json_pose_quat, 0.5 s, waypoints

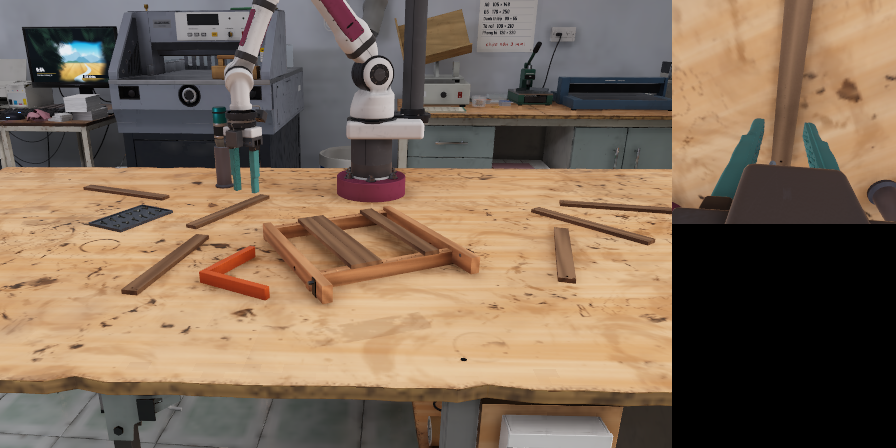R 112 -290 46, 0 1 -100, -45 -89 -1, 40. Camera 1349 -32 384, -94 -4 -33, -4 100 -1
{"arm": {"position": [0.112, -0.290, 0.046], "rotation": [0.004, -0.972, 0.234, 0.000], "gripper": 0.040}}

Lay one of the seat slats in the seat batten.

{"arm": {"position": [0.112, -0.292, 0.016], "rotation": [0.002, -0.971, 0.238, 0.001]}}
